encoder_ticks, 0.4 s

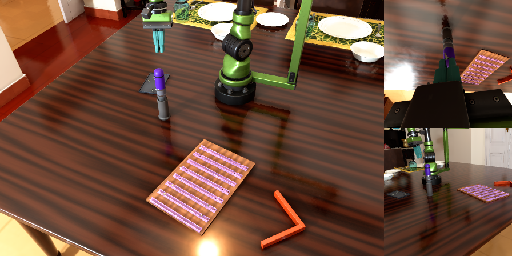R joints 34 -12 -23 115 -16 86 77, 187 -224 263, 22 8 -97, -33 94 0, 5. Camera 1064 321 819, -66 -33 -68, -41 91 -4
2434,1916,1791,3357,1870,3026,2925,5

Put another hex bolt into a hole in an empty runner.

2356,1907,1848,3387,2017,2982,2898,5
